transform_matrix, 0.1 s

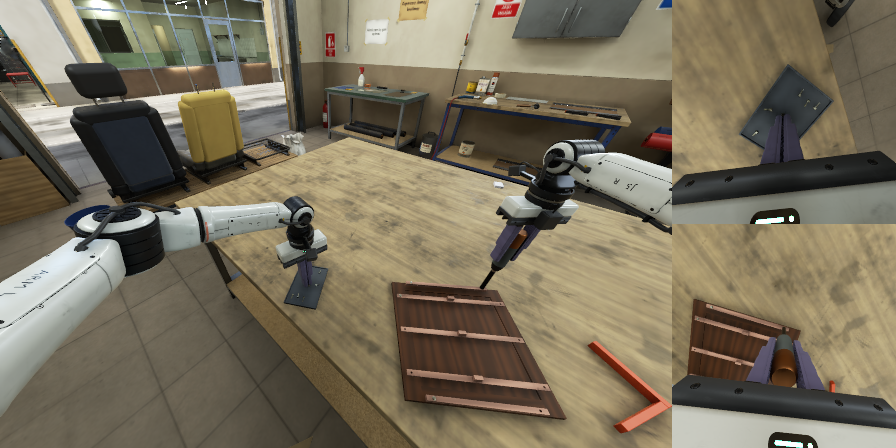R 629 -326 922, 1 0 -100, 25 -97 0, 30. L 557 190 775, 0 0 -100, -70 72 0, 2. Base. Camera 153 17 1340, 77 15 -62, 20 -98 0
right matrix: 0.969 0.245 0.014 0.629 0.245 -0.969 0.005 -0.326 0.014 -0.001 -1.000 0.922; gripper: 0.030
left matrix: -0.718 -0.697 0.000 0.557 -0.697 0.718 -0.001 0.190 0.001 -0.001 -1.000 0.775; gripper: 0.002
base: 0.000 0.000 0.000

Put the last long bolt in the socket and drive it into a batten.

right matrix: 0.969 0.246 0.000 0.627 0.246 -0.969 0.005 -0.327 0.001 -0.005 -1.000 0.915; gripper: 0.000
left matrix: -0.719 -0.695 -0.003 0.557 -0.695 0.719 -0.001 0.189 0.003 0.002 -1.000 0.774; gripper: 0.000
